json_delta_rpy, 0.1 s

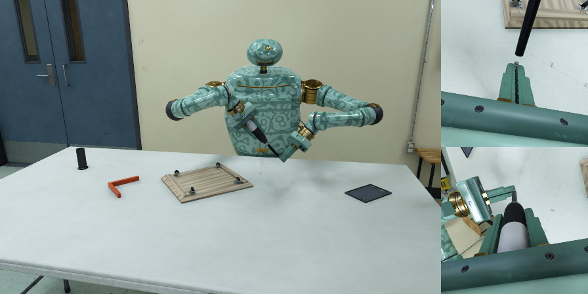R 515 -31 216, -17 62 -76, 20 -74 -65, 31. L 486 75 100, 19 -67 -72, -96 -27 -1, 2. Base. Camera 1825 -62 578, -95 -9 -30, -9 100 -2

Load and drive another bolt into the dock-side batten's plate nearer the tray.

{"right": {"position": {"x": -0.4, "y": 1.6, "z": -2.1}, "grip": 0.01}, "left": {"grip": 0.00}}
